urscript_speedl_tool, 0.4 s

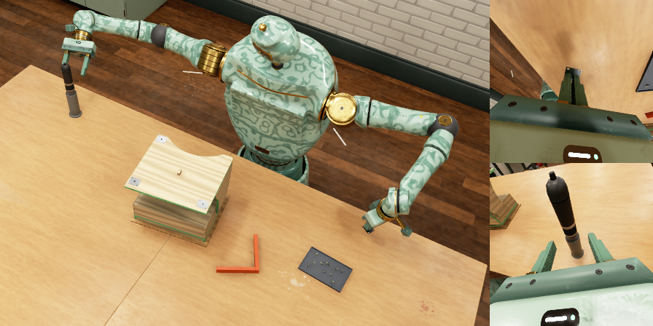R -525 1282 1523, -12 47 -88, -99 -1 13, 62. L 524 1388 973, -13 96 23, -87 0 -49, 3. Camera 1442, 6 75 66, 100 -8 0

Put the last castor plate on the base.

speedl(in_tool([0.000, 0.000, 0.000, 0.00, 0.00, 0.00]), a=5) # right
rq_move(112) # right
speedl(in_tool([-0.156, 0.139, -0.059, -0.07, 0.03, -0.30]), a=5) # left
rq_move(254) # left
